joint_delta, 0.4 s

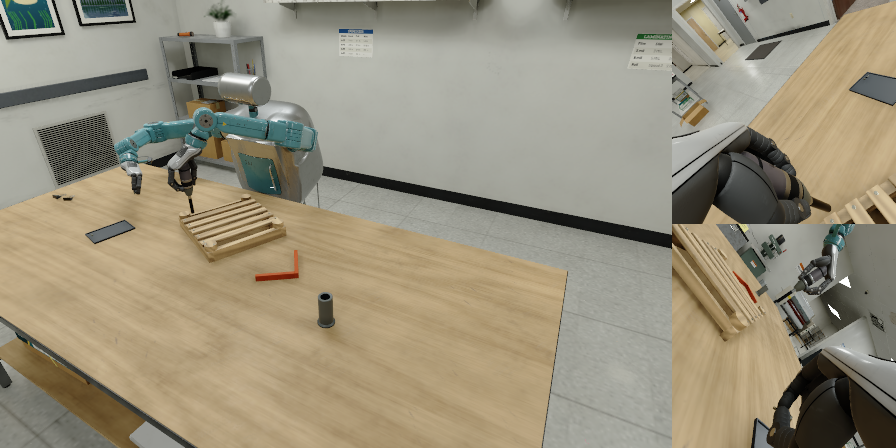R joints 97 64 -75 100 111 -40 -44, 633 -228 95, 35 22 -91, 39 85 35, 0, tips 18 39 106, 19 52 108, 7 45 63. L joints 132 28 -91 65 99 -76 22, 687 148 238, -13 -6 -99, -94 33 10, 26, tips 18 -26 124, 23 -66 124, 6 -68 123. Torso joints 112. Base. Camera 1487 1179 761, -75 -45 -49, -50 87 -2

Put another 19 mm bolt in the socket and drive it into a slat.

R507537554559632354216500t500503498i501496497m500500500 L515429533455636475495485t500467487i498513496m500513494 T486 B500500500
